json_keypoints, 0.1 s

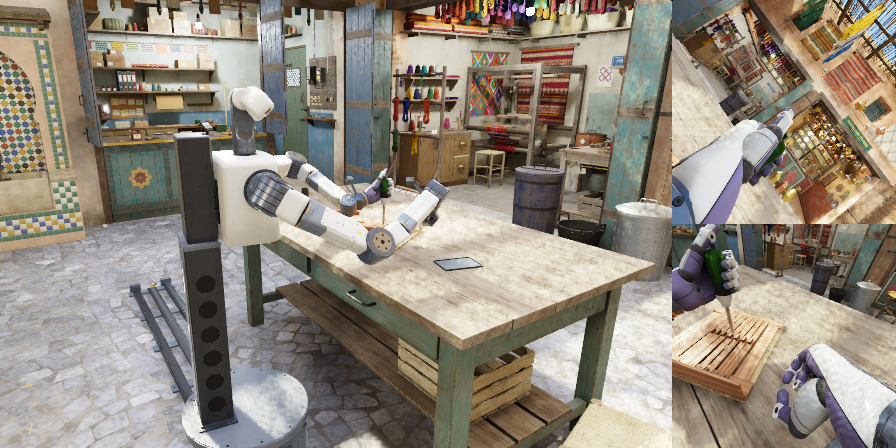R 660 -61 112, -29 41 -87, 82 57 0, 1, tips 17 35 106, 18 59 108, 6 43 74, -10 40 66, -21 39 60. L 697 128 237, 78 -59 22, -57 -81 -17, 0, tips 67 -94 79, 21 -45 87, 5 -38 81, -11 -35 76, -28 -44 78. Base. Camera -284 -1452 609, 39 88 -28, 91 -41 -1
{"right": {"points": [694.6, -110.3, 215.8, 651.4, -67.3, 111.9, 669.0, -55.0, 111.8], "thumb": [17.4, 34.7, 106.2], "index": [18.2, 59.2, 107.6], "middle": [6.3, 43.1, 73.6], "ring": [-9.6, 40.0, 65.7], "little": [-21.4, 39.5, 59.6]}, "left": {"points": [604.4, 198.8, 210.2, 691.8, 119.8, 234.9, 703.1, 135.9, 238.3], "thumb": [67.4, -94.4, 79.0], "index": [21.4, -45.3, 87.5], "middle": [4.9, -38.1, 80.5], "ring": [-11.5, -34.8, 76.1], "little": [-28.5, -44.4, 77.5]}, "base": [0.0, 0.0, 0.000]}

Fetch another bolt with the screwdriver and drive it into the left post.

{"right": {"points": [694.3, -110.4, 216.7, 651.3, -67.4, 112.7, 668.8, -55.3, 112.7], "thumb": [17.5, 35.4, 106.3], "index": [18.1, 59.1, 107.5], "middle": [6.2, 43.2, 73.8], "ring": [-9.6, 40.0, 65.8], "little": [-21.4, 39.5, 59.7]}, "left": {"points": [567.7, 162.4, 211.5, 654.9, 83.0, 235.8, 666.3, 99.0, 239.3], "thumb": [64.0, -95.0, 80.2], "index": [21.5, -44.9, 83.5], "middle": [5.0, -39.7, 76.2], "ring": [-11.7, -35.5, 71.9], "little": [-28.6, -44.9, 76.5]}, "base": [0.0, 0.1, 0.000]}
